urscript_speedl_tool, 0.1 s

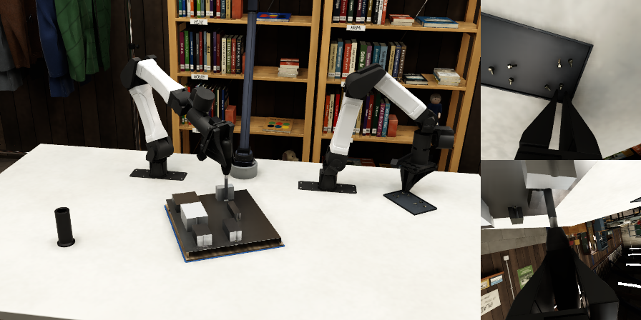R -28 631 1438, 65 43 -63, 70 -1 72, 33. L 569 769 1556, 0 100 -2, -49 1 87, 10. Camera 791, 1 40 92, 100 -2 0

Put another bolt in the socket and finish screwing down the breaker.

speedl(in_tool([0.000, 0.000, 0.000, 0.00, 0.00, 0.00]), a=5) # right
rq_move(178) # right
speedl(in_tool([0.003, -0.009, 0.021, -0.02, -0.04, 0.06]), a=5) # left
rq_move(220) # left
